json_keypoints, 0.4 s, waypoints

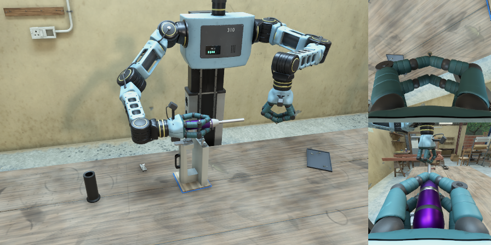R 519 -185 265, 2 100 2, 100 -2 0, 0, tips 20 -6 129, 19 5 131, -19 10 129, -19 -11 130. L 513 86 237, 0 2 -100, -52 -85 -2, 0, tips 19 5 108, 19 -5 108, -19 -5 108, -19 5 108. Base. Camera 1327 -441 709, -87 19 -46, 22 98 0
{"right": {"points": [516.2, -304.5, 263.5, 508.6, -184.3, 265.5, 528.6, -184.7, 265.4], "thumb": [19.8, -6.2, 129.3], "index": [18.6, 5.1, 130.7], "middle": [-18.6, 9.6, 129.2], "ring": [-18.6, -10.8, 130.1]}, "left": {"points": [513.2, 83.5, 357.4, 507.6, 77.7, 237.2, 518.0, 94.8, 237.6], "thumb": [18.6, 4.8, 108.3], "index": [18.6, -4.7, 108.2], "middle": [-18.6, -5.3, 108.1], "ring": [-18.6, 5.0, 108.1]}, "base": [0.0, 0.0, 0.000]}

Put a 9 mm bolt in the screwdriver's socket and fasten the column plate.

{"right": {"points": [516.1, -304.5, 264.1, 508.5, -184.4, 266.0, 528.5, -184.8, 266.0], "thumb": [18.8, 1.4, 125.9], "index": [18.6, -10.2, 122.6], "middle": [-18.6, -2.4, 124.5], "ring": [-18.6, 3.0, 124.2]}, "left": {"points": [516.3, 47.3, 374.4, 507.4, 45.0, 254.3, 524.1, 56.9, 254.6], "thumb": [18.6, -2.2, 102.3], "index": [18.6, 6.1, 99.3], "middle": [-18.6, 5.6, 99.1], "ring": [-18.6, -5.8, 99.2]}}
